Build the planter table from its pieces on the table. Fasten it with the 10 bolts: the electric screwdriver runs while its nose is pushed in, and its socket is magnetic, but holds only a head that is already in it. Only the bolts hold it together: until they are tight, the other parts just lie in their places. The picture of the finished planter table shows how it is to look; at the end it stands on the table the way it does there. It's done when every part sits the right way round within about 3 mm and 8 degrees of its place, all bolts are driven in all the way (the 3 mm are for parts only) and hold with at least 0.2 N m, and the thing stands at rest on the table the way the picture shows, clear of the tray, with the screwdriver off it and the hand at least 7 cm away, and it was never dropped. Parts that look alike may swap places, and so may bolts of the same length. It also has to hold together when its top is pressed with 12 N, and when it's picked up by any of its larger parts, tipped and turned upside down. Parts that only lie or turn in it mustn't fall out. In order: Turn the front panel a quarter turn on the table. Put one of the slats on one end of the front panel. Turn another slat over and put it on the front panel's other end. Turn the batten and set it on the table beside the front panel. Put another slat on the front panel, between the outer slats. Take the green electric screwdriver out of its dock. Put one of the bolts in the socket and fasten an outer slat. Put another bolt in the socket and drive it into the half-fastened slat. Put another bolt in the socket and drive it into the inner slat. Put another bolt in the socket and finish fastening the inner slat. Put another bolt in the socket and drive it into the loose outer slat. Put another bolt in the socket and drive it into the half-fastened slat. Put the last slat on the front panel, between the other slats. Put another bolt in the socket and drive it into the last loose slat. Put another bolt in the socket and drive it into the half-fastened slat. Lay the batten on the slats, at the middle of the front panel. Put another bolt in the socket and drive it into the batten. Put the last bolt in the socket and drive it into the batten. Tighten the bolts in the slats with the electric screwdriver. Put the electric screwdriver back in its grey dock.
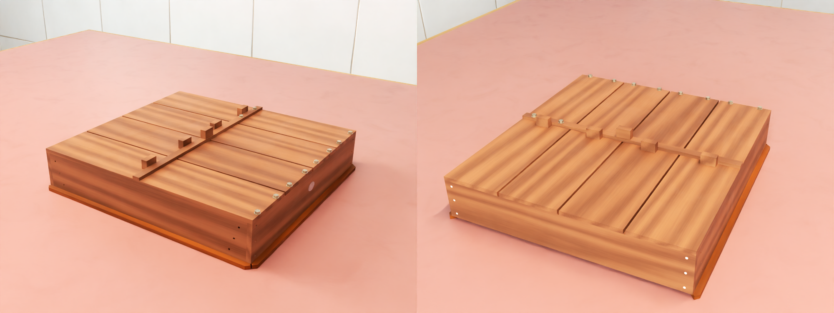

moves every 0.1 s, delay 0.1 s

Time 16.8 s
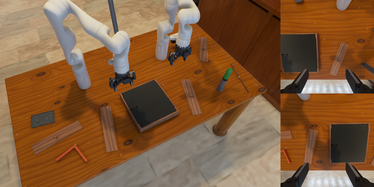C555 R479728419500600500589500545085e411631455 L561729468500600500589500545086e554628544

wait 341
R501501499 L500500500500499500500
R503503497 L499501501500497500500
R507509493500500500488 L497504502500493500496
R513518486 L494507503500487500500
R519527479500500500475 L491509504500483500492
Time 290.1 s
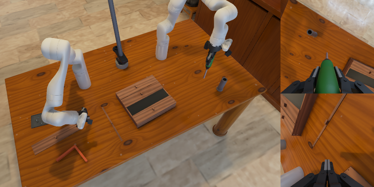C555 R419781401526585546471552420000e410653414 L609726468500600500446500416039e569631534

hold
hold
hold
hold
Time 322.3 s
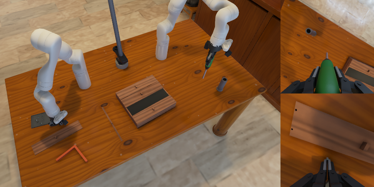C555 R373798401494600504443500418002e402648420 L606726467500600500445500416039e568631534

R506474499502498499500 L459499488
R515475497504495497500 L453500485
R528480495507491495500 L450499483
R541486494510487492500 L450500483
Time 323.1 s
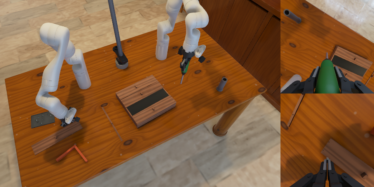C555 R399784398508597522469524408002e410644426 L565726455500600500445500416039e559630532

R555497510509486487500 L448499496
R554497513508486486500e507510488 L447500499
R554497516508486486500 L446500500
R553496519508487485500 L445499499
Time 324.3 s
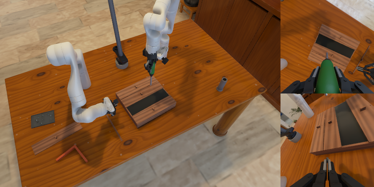C555 R464778425538566565552543426002e416657411 L519727453500600500445500416039e548632525

R551493514504491478500
R553492513504492478500e510530478
R554492514504492478500
R554493515504493478500
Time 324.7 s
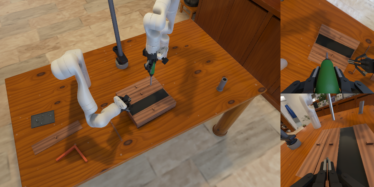C555 R487775431547548574573527437002e419668402 L519727453500600500445500416039e548632525

R552494514504495479500
R550495514503496480500
R543496516502497484500
R534497521502499489500e517518496
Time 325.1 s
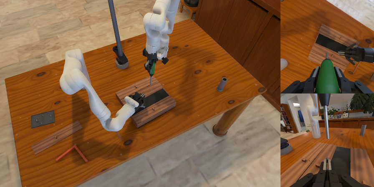C555 R509773437551530581583506445002e426683394 L519727453500600500445500416039e548632525

R524498523501500494500
R517500523
R511501517
R506501510
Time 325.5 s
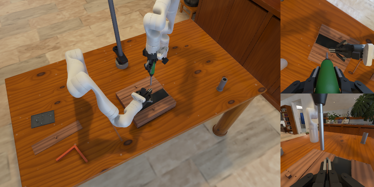C555 R519772447552524582584500446002e432688393 L519727453500600500445500416039e548632525

hold
hold
hold
R500500500
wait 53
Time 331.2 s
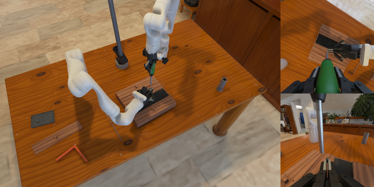C555 R520772448553525581584500446002e434688394 L519727453500600500445500416039e548632525

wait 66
L501500499
L502501498
L504504497
L504505496
L504505496
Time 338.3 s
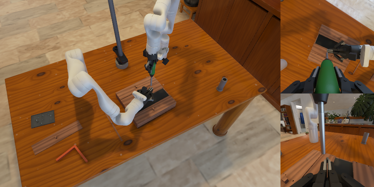C555 R520772448553525581584500446002e434688394 L519727453500600500445500416039e548632524

L503503496
L502503498
R500499500 L501503499
L500502500
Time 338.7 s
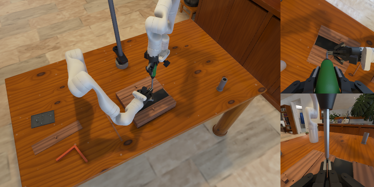C555 R520772448553525581584500446002e434688394 L521730451500600500445500416039e548632523

L500501500
L500501500500509500500e509501497
L500501501500523500500e519503493
L501501501500532500500e524505491
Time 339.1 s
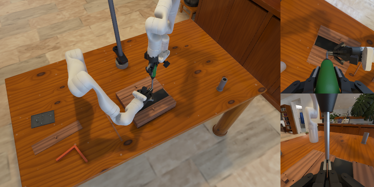C555 R520772448553525581584500446002e434688394 L521730451500600500441500419039e550633522

L501500501500535500500e527506490
L501501500501536500500e529509486
R500499500501500499500 L501500501500537500500e532512484
L501500500500529501500e527511486
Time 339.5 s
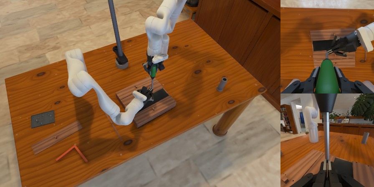C555 R520772448553525581584500446002e434688394 L521731452501600500409500459039e561635518

L501499500500514501500
L500500499500495500500e495498501
L499500500500477499500e478492509
L499500500500466499500e469489514
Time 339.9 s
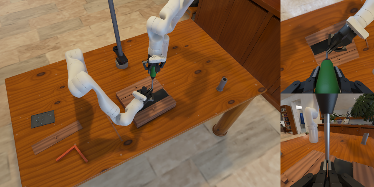C555 R520772448553524581584500446002e433689394 L521731452499600500402499480039e567638515

L499499500499464499500e469489515
L499499500500465499500e471492512
L500499499500465500500e473494509
L501499499500471500500e480496507
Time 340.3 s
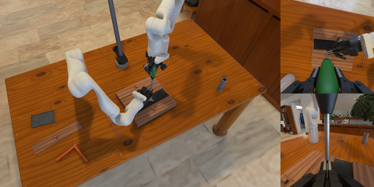C555 R520772448553524581584500446002e433689393 L521731451500600500425500434039e555634520

L500499500500485499500
L500500500
L501500500500500500500
hold
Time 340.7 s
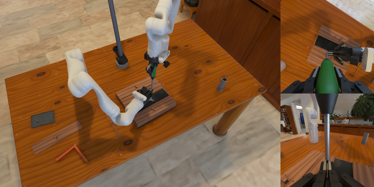C555 R520772448553524581584500446002e434688394 L521731451500600500445500416039e549633522

hold
hold
hold
hold
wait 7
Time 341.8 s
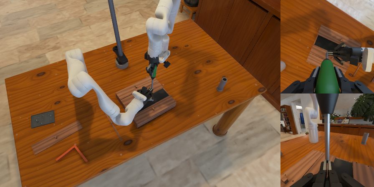C555 R520772448553524581584500446002e434688394 L521731451500600500445500416039e550633522

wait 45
R500500500500500500514
R500500500500500500503
hold
L499499500
L499497500
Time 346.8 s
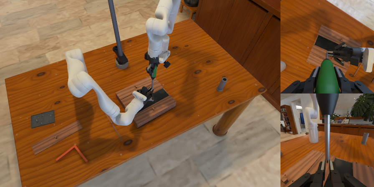C555 R520772448553524581584500446007e434688394 L521731451500600500445500416039e550633522

L499493500
L500489500
L500487500
L500490500
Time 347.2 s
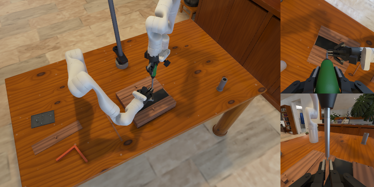C555 R520772448553524581584500446008e434688394 L521728451500600500445500416039e549632523

L499494500
hold
hold
hold
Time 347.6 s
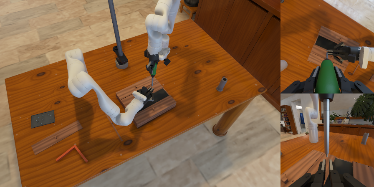C555 R520772448553524581584500446008e434688394 L521726451500600500445500416039e549632523

hold
hold
hold
hold
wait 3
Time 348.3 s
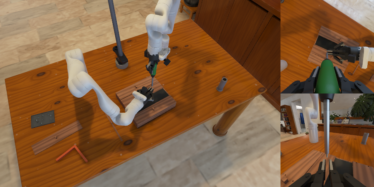C555 R520772448553524581584500446008e434688394 L521726451500600500445500416039e549632523

hold
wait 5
R499500499 L500499502
R498500498 L500498505
R496500496499500501500 L501498514
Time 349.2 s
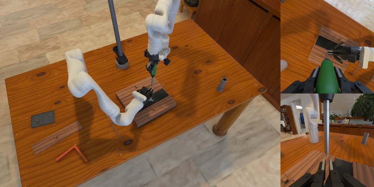C555 R520772448553524581584500446008e433688394 L521727452500600500445500416039e549632523

R493501493498501502500 L503499527
R488501495495502505504 L504503539
R484503502491503510500 L503508545
R483501512488505514508 L503515549
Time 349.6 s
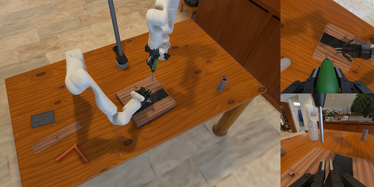C555 R516773446553532579583502444009e431685395 L522728465500600500445500417039e550629534

R482503518485507517500 L502520550
R482503520483509517504 L502522548500500500500
R481503520483509517500 L503522544
R481503520483510517504 L503521534500500501500
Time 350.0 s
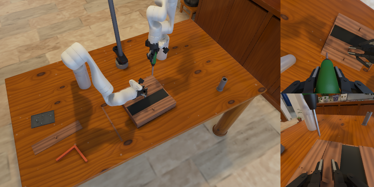C555 R508774454550560563574508434020e430661411 L523737485500600499445499416039e549627552

R481503520482511517500 L502520521
R482502519483510514503 L501514510500500500500
R485502516486509511500 L499508504
R488502513488508509500
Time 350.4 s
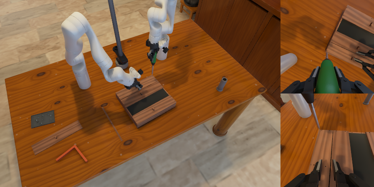C555 R500775462542582539561506421026e430642438 L524745494499600499445499416039e548626559

R490502511490506507500 L500500500
R493502508492504505500
R496503505495503504500
R499503503497502502505
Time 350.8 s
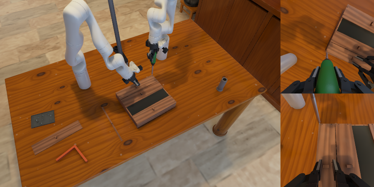C555 R497776467537590524554501416026e431635454 L524745494499600499445499416039e548626559

R500503501
R500503501
R499503500
R499502500
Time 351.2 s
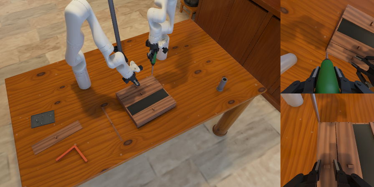C555 R497777467536591522553500415031e432635456 L524745494499600499445499416039e548626559

R500501500501500500497
hold
hold
hold
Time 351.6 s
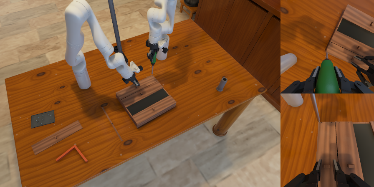C555 R497778467536590523553500415028e432636455 L524745494499600499445499416039e548626559

hold
hold
hold
hold
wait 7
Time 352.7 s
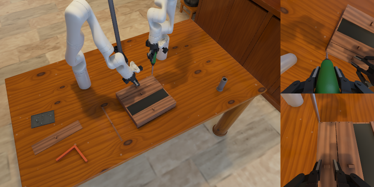C555 R497778467536590523553500415028e432636455 L524745494499600499445499416039e548626559

hold
hold
hold
hold
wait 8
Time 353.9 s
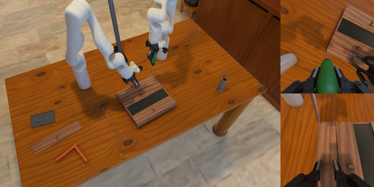C555 R497778467536590523553500415028e432636455 L524745494499600499445499416039e548626559

hold
hold
hold
hold
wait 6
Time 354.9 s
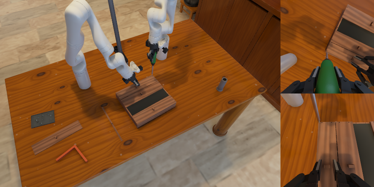C555 R497778467536590523553500415028e432636455 L524745494499600499445499416039e548626559

hold
hold
hold
hold
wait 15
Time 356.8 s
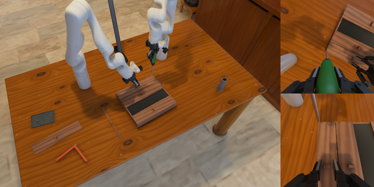C555 R497778467536590523553500415028e432636455 L524745494499600499445499416039e548626559

hold
hold
hold
hold
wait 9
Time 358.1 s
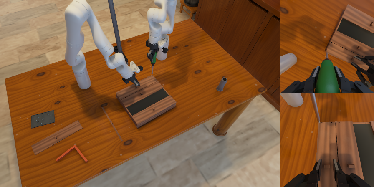C555 R497778467536590523553500415028e432636455 L524745494499600499445499416039e548626559

hold
hold
hold
hold
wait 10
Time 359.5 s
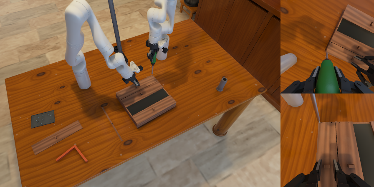C555 R497778467536590523553500415028e432636455 L524745494499600499445499416039e548626559

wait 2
R500501500 L501499499
R499503500 L502500498
R499506500 L504501497
R499509500 L505502497
R499511499 L505502497
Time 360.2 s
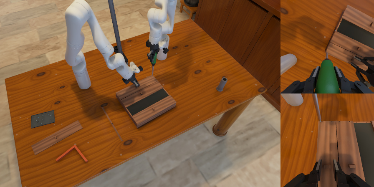C555 R497779467536590523553500415028e433636454 L525746493499600499445499416039e548626558

R499510500 L503501499
R500507500 L501501500
R500505500 L500501500
R500503500 L500501500
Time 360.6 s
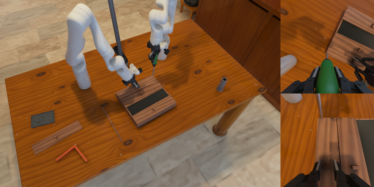C555 R496783467536590523553500415028e435639448 L526747492499600499445499416039e548626557

L500502500
L500502500
L500501500
hold
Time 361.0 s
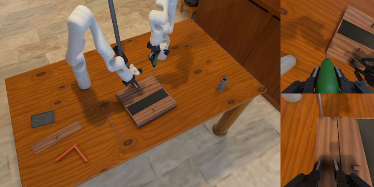C555 R496784467536590523553500415028e435640447 L526748492499600499445499416039e548626556

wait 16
L500500500
L500502500
hold
hold
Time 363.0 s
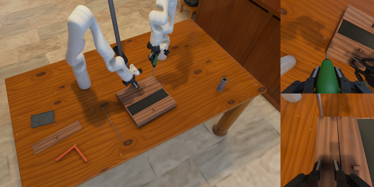C555 R496784467536590523553500415028e435640447 L526749492499600499445499416039e548626556

hold
hold
L500500500
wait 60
L499501500
L497502499501500498500
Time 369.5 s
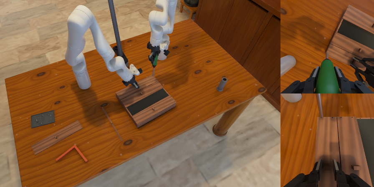C555 R496784467536590523553500415028e435640447 L526749492499600499445499416039e548626556

L496505498502500497500
L498508499
L500509500
L500508501
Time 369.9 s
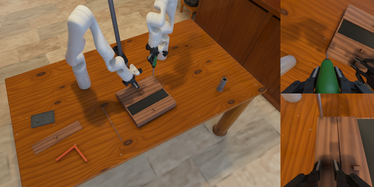C555 R496784467536590523553500415028e436640447 L525750491502600501445502416039e549627552

hold
hold
L500507501500500500500
hold
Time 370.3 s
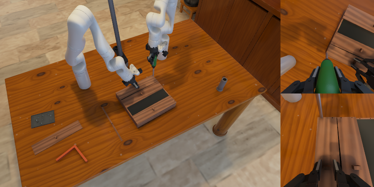C555 R496784467536590523553500415028e435640447 L525750491502600500445502416039e549627552

L501507501
hold
hold
hold
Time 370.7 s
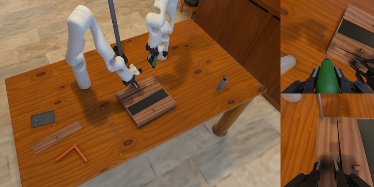C555 R496784467536590523553500415028e435640447 L525750491502600501445502416039e549627551

L501508502
hold
hold
hold
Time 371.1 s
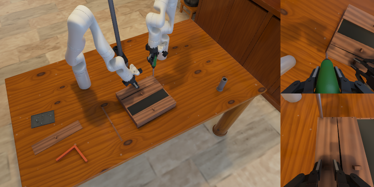C555 R496784467536590523553500415028e435640447 L525750491502600500445502416039e549627551

hold
hold
L501508501
hold
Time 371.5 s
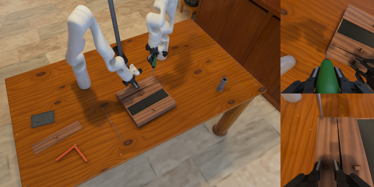C555 R496784467536590523553500415028e435640447 L525750491502600500445501416039e549627551

hold
hold
hold
hold
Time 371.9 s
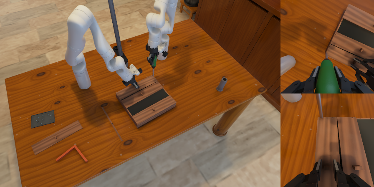C555 R496784467536590523553500415028e435640447 L525751491502600500445501416039e549627551

hold
hold
hold
hold
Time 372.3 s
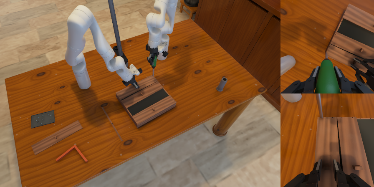C555 R496784467536590523553500415028e435640447 L525751491502600500445501416039e549627551

L501508502
hold
hold
hold
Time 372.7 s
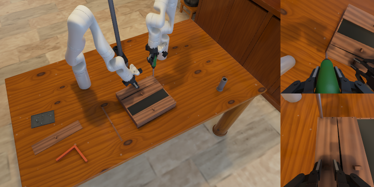C555 R496784467536590523553500415028e435640447 L524751491502600500445502416039e549627551

hold
hold
hold
hold
